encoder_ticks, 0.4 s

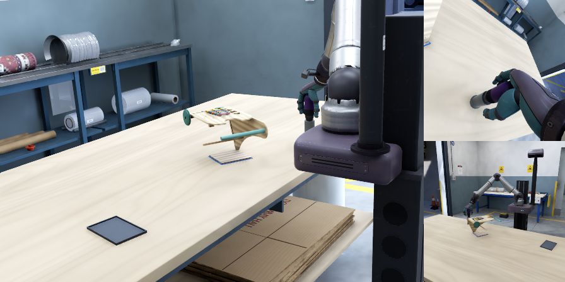R joints 67 49 11 83 39 23 -72, 430 -485 122, 0 0 -100, 92 -39 0, 66, tips 15 7 125, 21 87 125, 4 88 125, -13 88 122, -28 90 109. Torso joints 675. Base. Camera -508 1315 622, 59 -75 -28, -80 -60 -6
2815,2604,2170,2995,2487,2315,1229,66,15,7,125,21,87,125,4,88,125,-13,88,122,-28,90,109,675,0,0,2048

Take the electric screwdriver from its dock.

2818,2612,2175,2995,2489,2308,1222,66,15,6,125,21,87,125,4,88,125,-13,89,122,-28,91,109,675,0,0,2048
